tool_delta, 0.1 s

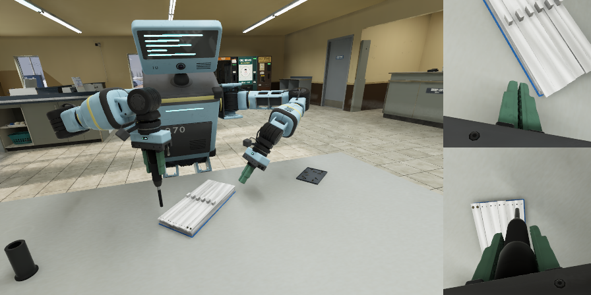R -214 270 606, 0 100 0, -93 0 36, 34. L 65 394 756, -55 81 -20, -34 0 94, 2. Base. Camera 474, -1 32 95, 100 4 0

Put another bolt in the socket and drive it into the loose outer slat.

R500500500500500500466 L483502490510495485505
